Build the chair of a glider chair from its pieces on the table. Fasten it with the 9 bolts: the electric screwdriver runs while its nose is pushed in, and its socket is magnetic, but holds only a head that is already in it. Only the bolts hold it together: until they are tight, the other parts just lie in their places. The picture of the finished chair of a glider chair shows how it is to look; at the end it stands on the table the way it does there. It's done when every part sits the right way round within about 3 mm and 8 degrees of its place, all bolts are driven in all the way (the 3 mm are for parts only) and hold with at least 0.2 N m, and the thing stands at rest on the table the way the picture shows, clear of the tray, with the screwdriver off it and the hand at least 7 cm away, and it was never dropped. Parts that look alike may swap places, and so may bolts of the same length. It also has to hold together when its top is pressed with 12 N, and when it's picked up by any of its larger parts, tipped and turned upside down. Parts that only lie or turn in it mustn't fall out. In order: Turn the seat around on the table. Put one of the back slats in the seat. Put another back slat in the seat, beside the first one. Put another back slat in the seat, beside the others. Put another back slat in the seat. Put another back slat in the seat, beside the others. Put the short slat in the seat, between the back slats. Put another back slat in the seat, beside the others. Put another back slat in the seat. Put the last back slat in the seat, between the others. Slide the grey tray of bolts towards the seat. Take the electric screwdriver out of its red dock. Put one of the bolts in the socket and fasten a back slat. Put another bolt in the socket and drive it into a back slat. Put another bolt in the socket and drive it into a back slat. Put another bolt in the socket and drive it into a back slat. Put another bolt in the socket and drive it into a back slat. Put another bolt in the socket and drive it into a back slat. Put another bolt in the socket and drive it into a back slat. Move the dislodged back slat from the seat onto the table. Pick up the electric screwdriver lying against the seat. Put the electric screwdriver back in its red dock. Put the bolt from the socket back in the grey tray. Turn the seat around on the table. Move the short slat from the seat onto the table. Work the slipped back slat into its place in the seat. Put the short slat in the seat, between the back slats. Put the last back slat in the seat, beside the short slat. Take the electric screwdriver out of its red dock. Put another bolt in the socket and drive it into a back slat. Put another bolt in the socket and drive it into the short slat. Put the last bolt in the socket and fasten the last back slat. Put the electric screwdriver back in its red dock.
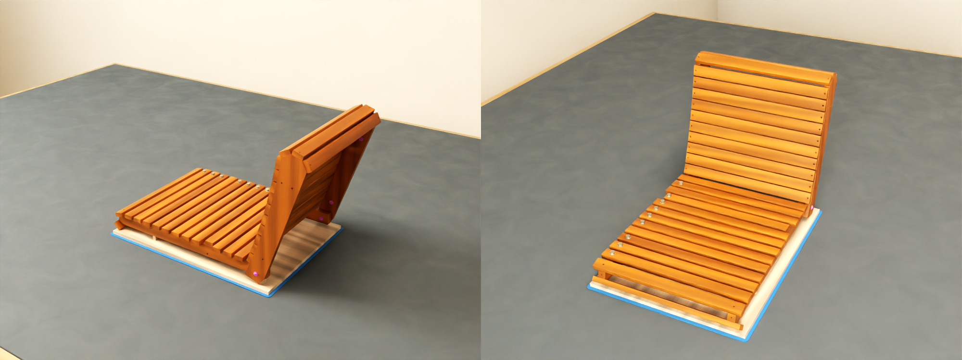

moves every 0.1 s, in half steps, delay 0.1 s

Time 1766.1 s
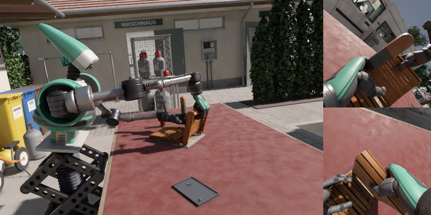C513 R542585538457587526583549472000t530540623i521550624m505546624r488542619l472584610e469533488 L531596558526508404403500474062t515492625i521415625m504415625r487414621l472412610e412595613

hold
hold
hold
hold
